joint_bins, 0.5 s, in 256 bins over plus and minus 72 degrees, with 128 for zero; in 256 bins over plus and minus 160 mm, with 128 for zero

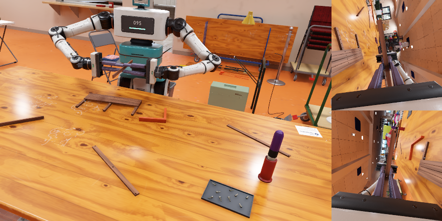R joints 61 56 -90 106 0 40 -28, 401 -12 189, 1 100 0, 0 0 -100, 15. L joints 35 51 -55 106 -31 45 -3, 401 12 189, 0 -100 0, 0 0 100, 26. Torso joints 316. Base. Camera 1610 417 570, -89 -13 -44, -17 98 7

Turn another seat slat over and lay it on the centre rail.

128 128 128 128 128 128 128 0 128 127 127 128 127 127 128 0 128 128 128 128
